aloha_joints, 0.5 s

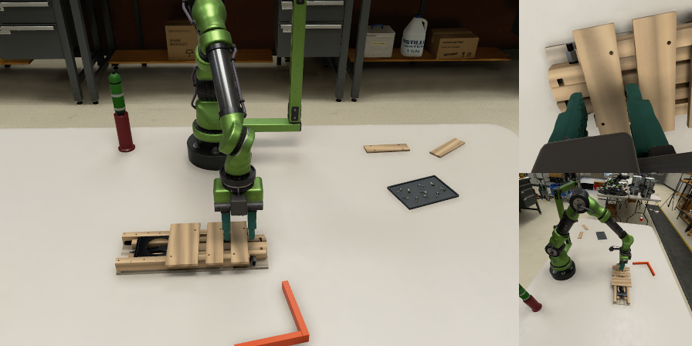R joints 1 29 12 106 -22 53 0, 408 65 61, 0 0 -100, 4 -100 0, 40. Camera 1177 86 723, -83 2 -56, 3 100 0
[0.013, 0.501, 0.212, 1.851, -0.387, 0.933, -0.008, 0.42]

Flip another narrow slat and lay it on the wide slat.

[-0.066, 0.295, 0.318, 1.997, -0.386, 1.013, -0.095, 0.52]
